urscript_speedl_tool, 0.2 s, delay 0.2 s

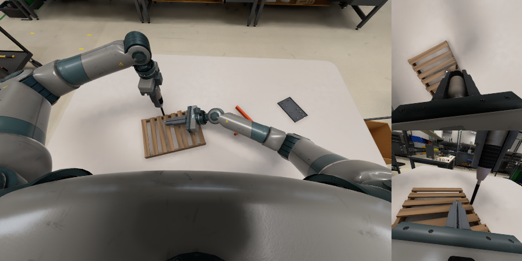R -146 663 351, -93 35 5, 5 0 100, 2. L -173 544 402, 0 100 0, 6 0 100, 36. Base. Camera 709, 0 91 42, 100 0 0

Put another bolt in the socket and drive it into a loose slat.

speedl(in_tool([0.000, 0.000, 0.000, 0.00, 0.00, 0.00]), a=5) # right
rq_move(246) # right
speedl(in_tool([0.002, 0.000, 0.006, 0.00, 0.00, 0.00]), a=5) # left
rq_move(254) # left
set_base([0.000, 0.000, 0.00])
